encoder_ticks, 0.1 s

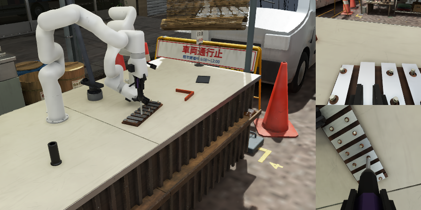R joints 32 4 4 115 -1 60 -38, 457 -50 207, 0 0 -100, 96 -28 0, 28. L joints 76 21 -6 148 -89 65 168, 359 92 41, 90 24 -37, 26 -96 0, 13. Camera 1492 -1143 757, -58 70 -41, 78 63 -3
2407,2097,2092,3361,2042,2734,1614,28,2914,2283,1979,3737,1030,2793,3963,13

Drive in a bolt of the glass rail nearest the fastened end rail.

2407,2098,2092,3360,2042,2732,1614,0,2909,2291,1977,3737,1020,2778,3970,13
